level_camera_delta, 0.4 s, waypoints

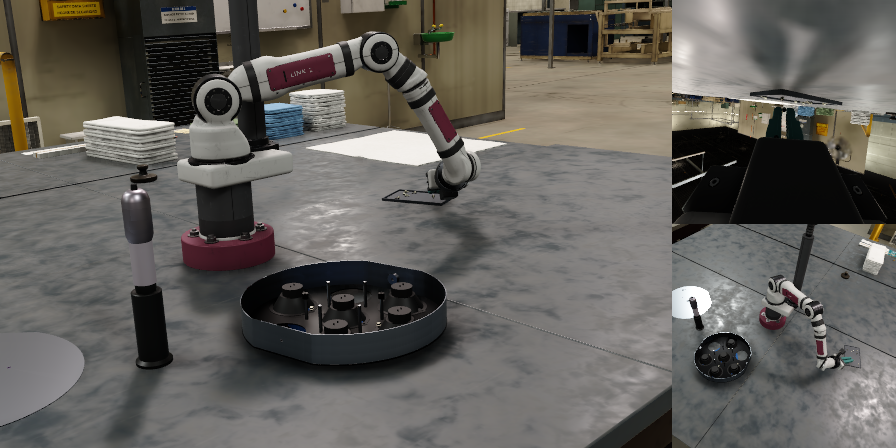R 205 402 1696, -10 39 92, -99 1 -12, 6. Camera 435, -1 27 96, 100 5 0

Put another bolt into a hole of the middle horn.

R490470420485499486498
